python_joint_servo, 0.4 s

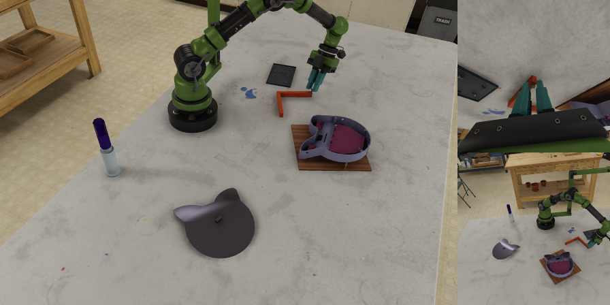R joints -43 50 7 75 -42 92 136, 327 310 40, -12 -36 -92, 95 -32 0, 15. Camera 542 -841 811, -31 64 -70, 90 44 1
arm.servo_j([-0.756, 0.869, 0.127, 1.312, -0.728, 1.599, 2.377])
arm.gripper.move(0.015)

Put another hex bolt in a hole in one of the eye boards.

arm.servo_j([-0.661, 0.720, 0.182, 1.557, -0.584, 1.260, 2.482])
